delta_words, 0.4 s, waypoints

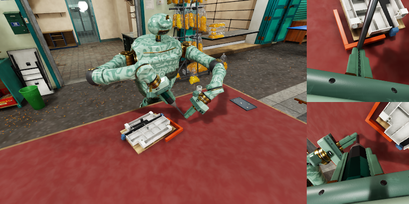R 66 388 600, 56 82 9, -82 55 13, 33. L 164 511 615, -66 74 -11, -16 0 99, 2. Base. Camera 598, -3 55 83, 100 5 0

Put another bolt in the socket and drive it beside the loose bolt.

R left 1 up 3 tipaway 0 close 33 L right 1 down 3 open 15 B500500500
